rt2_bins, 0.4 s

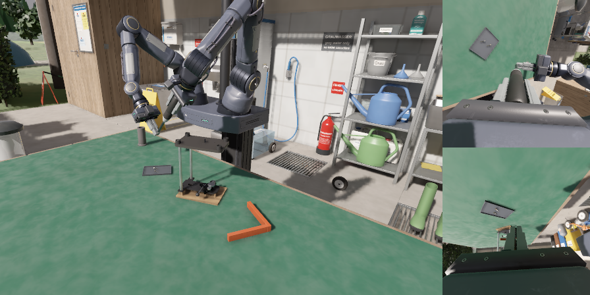R 412 -9 127, 0 69 -73, -100 0 0, 2. L 420 122 263, 0 -64 -77, 0 -77 64, 33. Base. Camera 1046 920 501, -70 -61 -37, -66 75 3

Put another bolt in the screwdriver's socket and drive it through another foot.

0 131 131 129 128 128 128 255 128 128 128 128 128 128 255 128 128 128
